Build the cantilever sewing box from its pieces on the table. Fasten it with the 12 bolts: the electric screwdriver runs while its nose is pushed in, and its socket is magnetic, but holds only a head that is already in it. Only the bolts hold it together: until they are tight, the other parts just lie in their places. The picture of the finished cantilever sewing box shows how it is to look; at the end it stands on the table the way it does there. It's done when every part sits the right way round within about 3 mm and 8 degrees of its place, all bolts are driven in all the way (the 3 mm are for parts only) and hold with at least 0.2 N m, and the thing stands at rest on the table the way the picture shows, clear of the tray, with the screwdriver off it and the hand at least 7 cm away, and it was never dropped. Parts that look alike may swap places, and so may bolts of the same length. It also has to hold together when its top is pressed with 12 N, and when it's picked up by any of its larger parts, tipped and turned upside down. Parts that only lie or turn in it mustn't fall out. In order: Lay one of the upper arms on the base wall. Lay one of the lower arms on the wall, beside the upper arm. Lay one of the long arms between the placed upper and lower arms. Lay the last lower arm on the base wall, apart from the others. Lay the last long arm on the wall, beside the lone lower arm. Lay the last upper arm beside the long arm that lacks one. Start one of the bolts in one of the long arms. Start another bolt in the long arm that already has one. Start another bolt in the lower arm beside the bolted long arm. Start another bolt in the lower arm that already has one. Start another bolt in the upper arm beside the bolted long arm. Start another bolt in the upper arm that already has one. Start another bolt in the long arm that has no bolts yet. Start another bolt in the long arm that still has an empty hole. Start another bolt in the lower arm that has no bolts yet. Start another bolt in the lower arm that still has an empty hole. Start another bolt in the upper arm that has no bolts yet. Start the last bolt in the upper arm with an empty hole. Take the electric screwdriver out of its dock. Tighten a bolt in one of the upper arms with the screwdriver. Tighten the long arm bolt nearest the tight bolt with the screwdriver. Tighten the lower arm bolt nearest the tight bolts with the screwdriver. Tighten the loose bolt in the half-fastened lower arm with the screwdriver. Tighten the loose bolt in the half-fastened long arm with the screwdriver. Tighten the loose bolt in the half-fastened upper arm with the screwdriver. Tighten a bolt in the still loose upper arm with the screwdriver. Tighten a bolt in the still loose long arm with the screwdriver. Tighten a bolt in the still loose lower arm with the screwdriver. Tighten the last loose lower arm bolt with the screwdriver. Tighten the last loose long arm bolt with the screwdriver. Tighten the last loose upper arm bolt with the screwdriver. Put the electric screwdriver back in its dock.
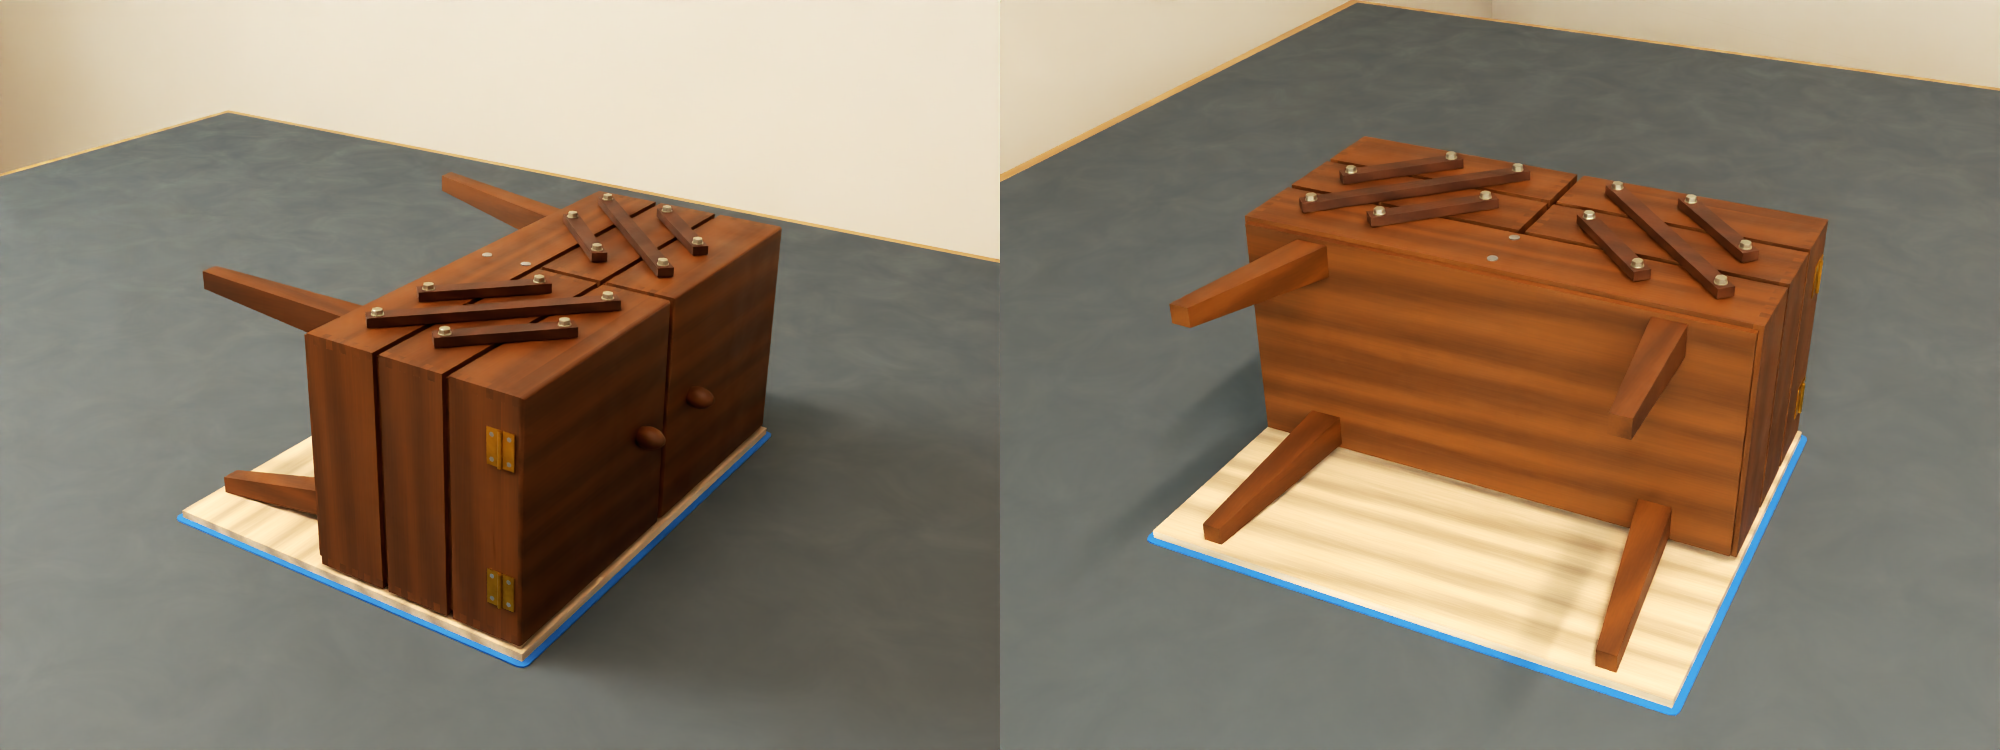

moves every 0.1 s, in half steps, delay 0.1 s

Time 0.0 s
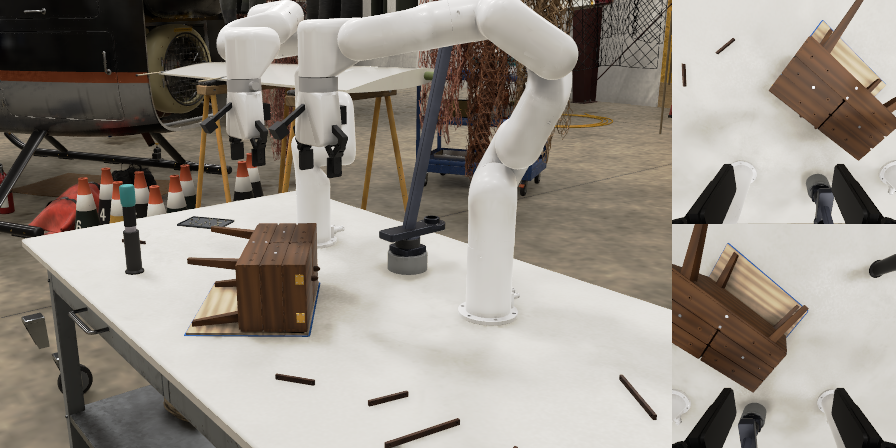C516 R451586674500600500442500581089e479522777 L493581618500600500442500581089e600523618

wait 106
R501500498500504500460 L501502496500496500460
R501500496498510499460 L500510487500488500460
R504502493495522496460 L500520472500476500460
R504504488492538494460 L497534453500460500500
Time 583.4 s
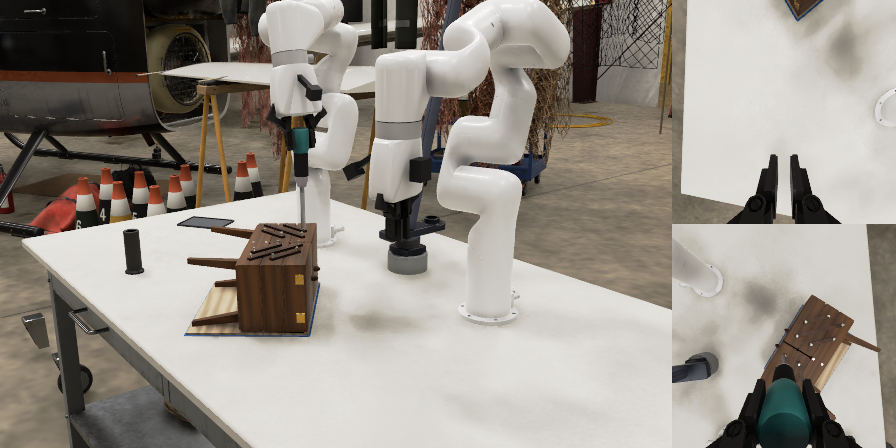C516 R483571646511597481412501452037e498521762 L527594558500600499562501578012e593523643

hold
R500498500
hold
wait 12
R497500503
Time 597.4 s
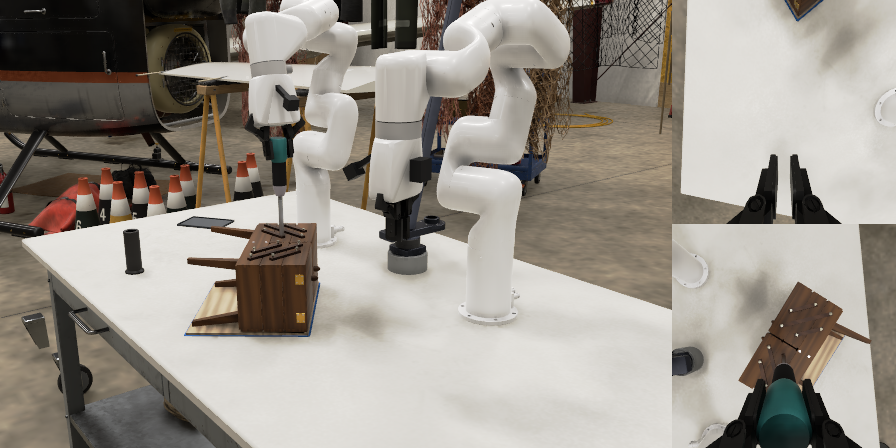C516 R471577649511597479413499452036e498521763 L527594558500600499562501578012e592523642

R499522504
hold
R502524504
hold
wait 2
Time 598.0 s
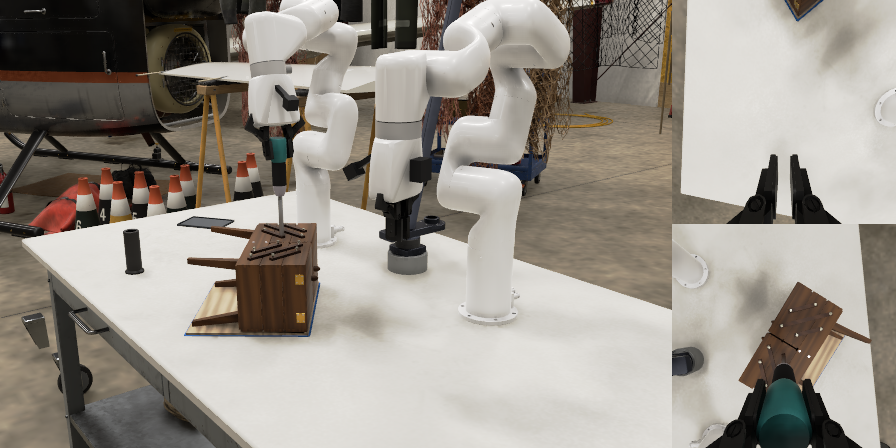C516 R471577649511597479412499452036e498521763 L527594558500600499562501578012e592523642

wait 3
R502522504
R502516504
R502510504
R502496504
R500484503
R500480500
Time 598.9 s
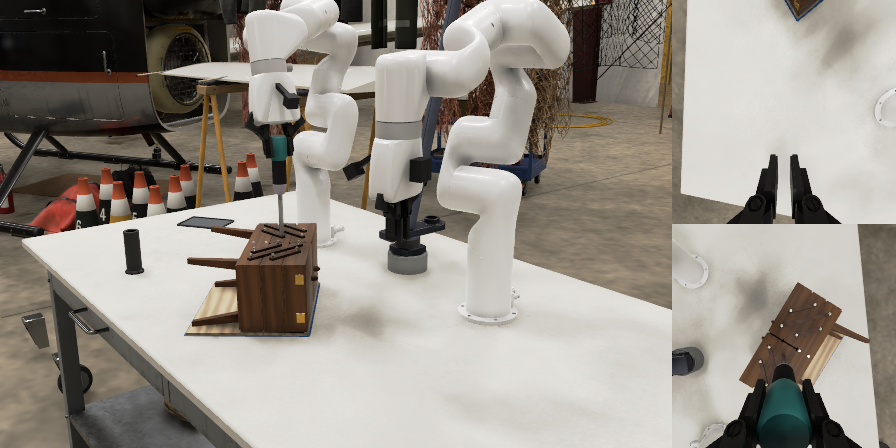C516 R471576649510597479412499452036e498521763 L527594558500600499562501578012e592523642

R500472490
R501478467
R502492447503500500500
R501494439
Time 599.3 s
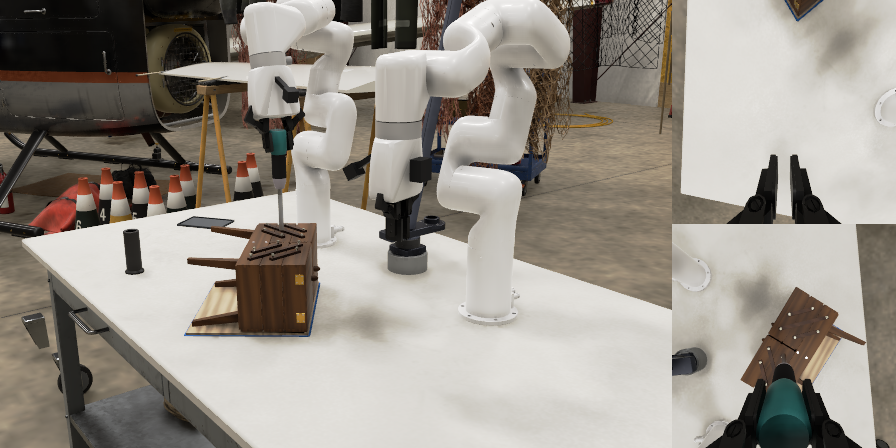C516 R471572645511598481412500452036e495521760 L527594558500600499562501578012e592523642

R501492439
R502494450
R502498463500500500500
R503498474
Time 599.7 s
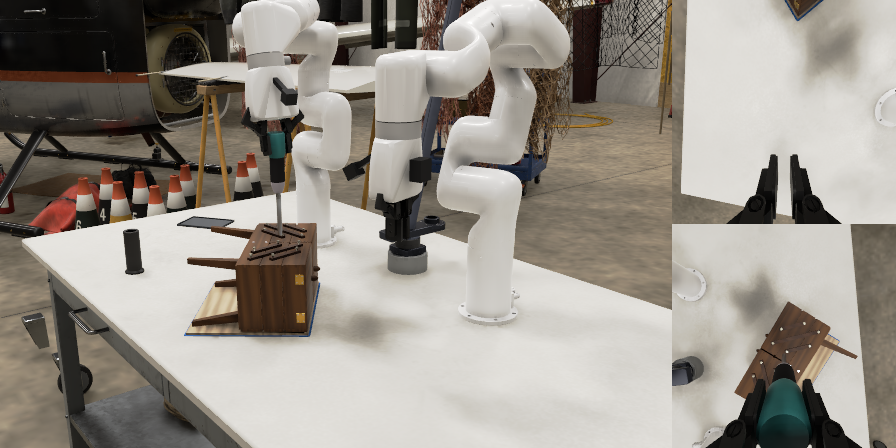C516 R471571633511598482412501453036e485521750 L527594558500600499562501578012e593523643

R503500484
hold
R500496497
hold
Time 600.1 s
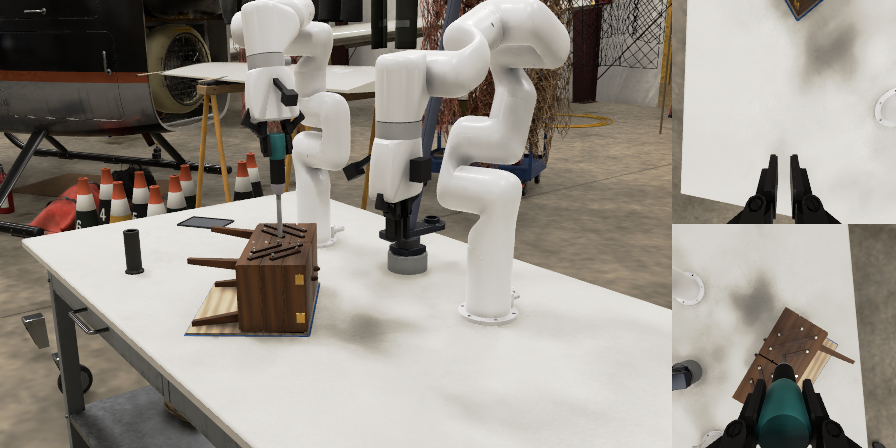C516 R471571630511598482412501453036e482521747 L527594558500600499562501578012e592523642

hold
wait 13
R497500503
R495502506
R492502509
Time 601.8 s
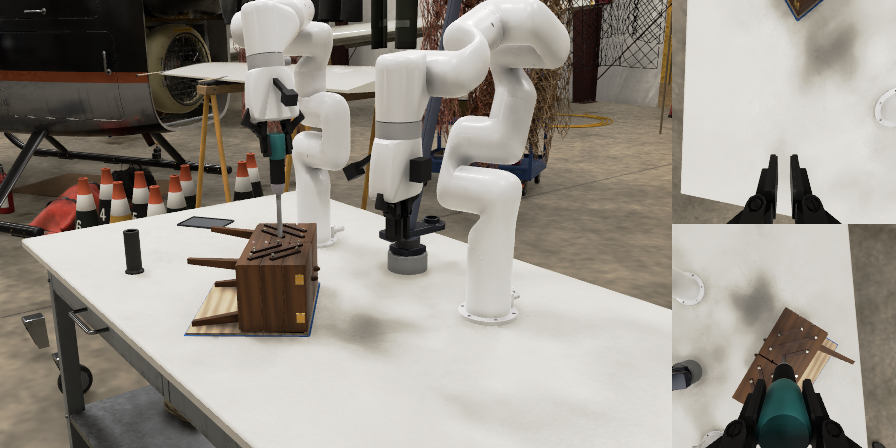C516 R471571630511598482412501452036e482521747 L527594558500600499562501578012e592523642

R494502511
R496504507
R497508503
R499508502
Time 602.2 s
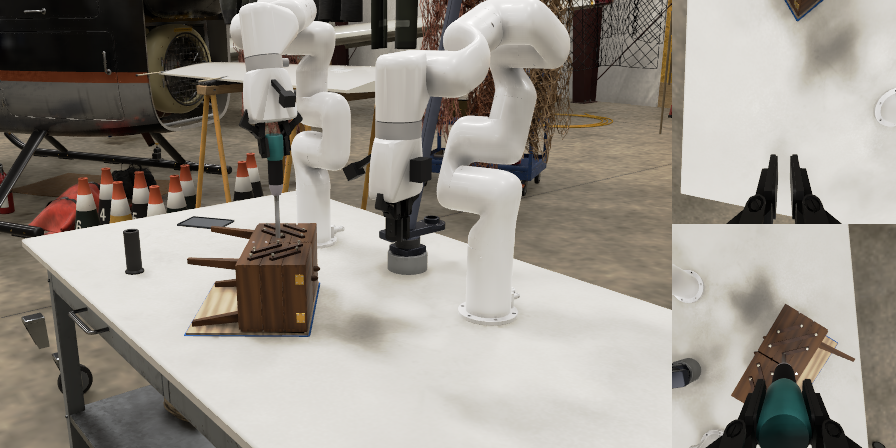C516 R470573632511598482412501452036e483521748 L527594558500600499562501578012e592523642

R500506500
R502508501
R500510503
R501516506
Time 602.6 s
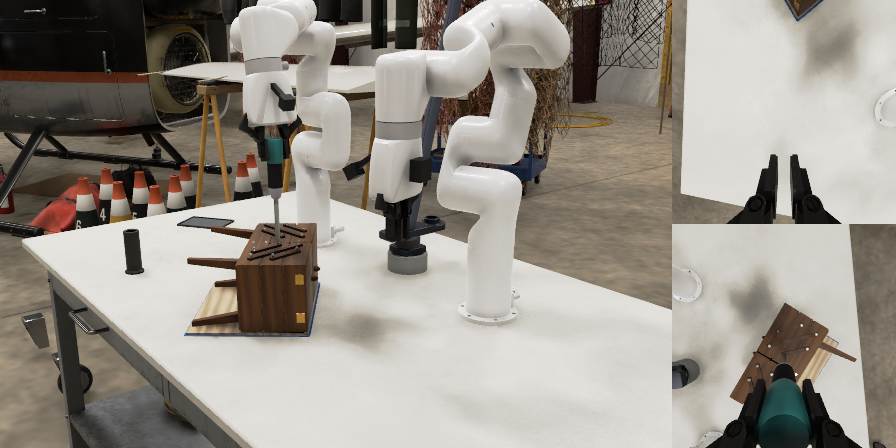C516 R470574632510598481412500453036e484521748 L527594558500600499562501578012e592523642

R501520506
R502522504
R500526503
R500524503
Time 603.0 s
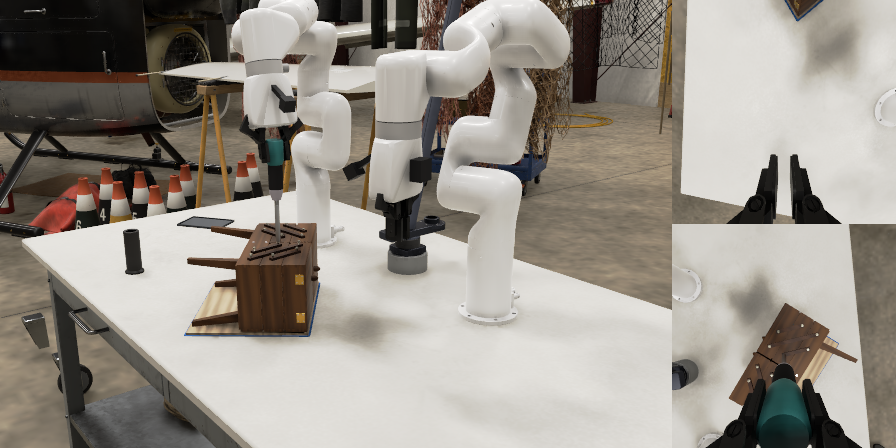C516 R470575633511598481412500452036e484521749 L527594558500600499562501578012e592523642

hold
hold
hold
hold
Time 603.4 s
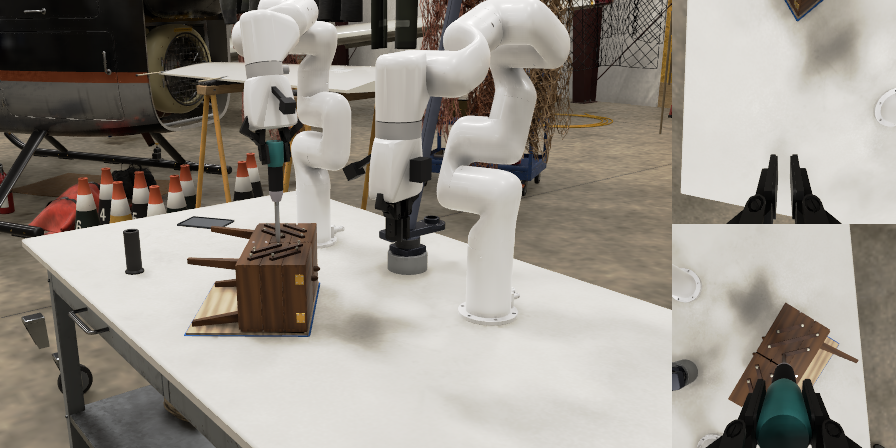C516 R470576633511598480412500452036e485521749 L527594558500600499562501578012e592523642

R499522504
hold
hold
R499522502504500501500
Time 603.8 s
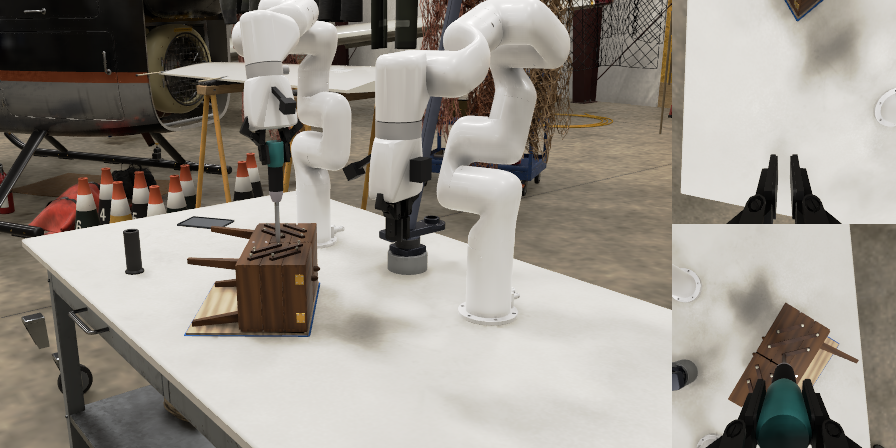C516 R470576633511597480412500452036e485521750 L527594558500600499562501578012e592523642

hold
hold
R499522504
hold
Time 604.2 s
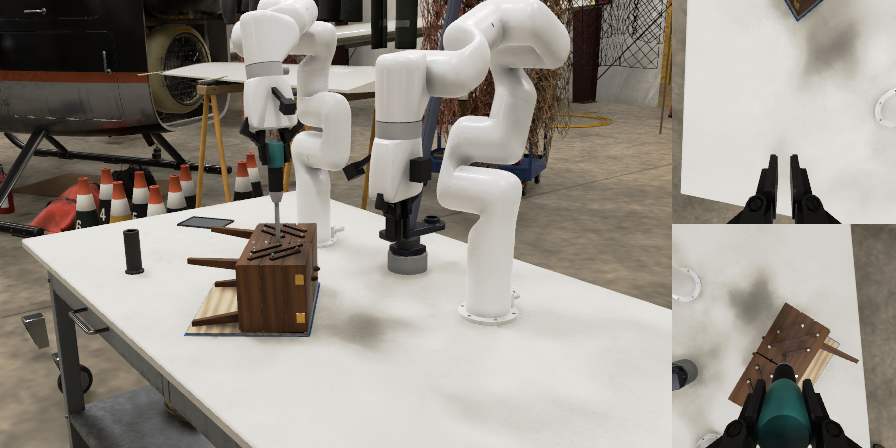C516 R470576632511598481412500452036e484521749 L527594558500600499562501578012e592523642

hold
hold
hold
hold
